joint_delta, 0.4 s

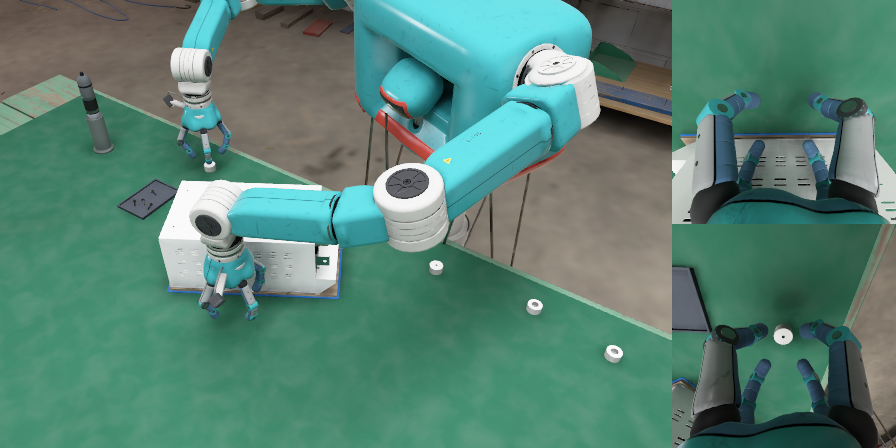R joints 53 70 -64 109 -101 78 66, 420 -341 50, -1 0 -100, -96 28 1, 50, tips 0 -32 123, 31 0 123, 0 31 123, -32 0 123. L joints 77 26 -76 61 -94 78 59, 551 106 49, -3 -5 -100, 98 17 -4, 71, tips 0 42 123, 41 0 123, 0 -43 123, -42 0 123. Torso joints 410. Base. Camera 774 807 848, -39 -64 -66, -85 52 0

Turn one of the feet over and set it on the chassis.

R498496498497495497501501t500500500i500500500m500500500r500500500 L500500500499500500500501t500500500i500500500m500500500r500500500 B500500500
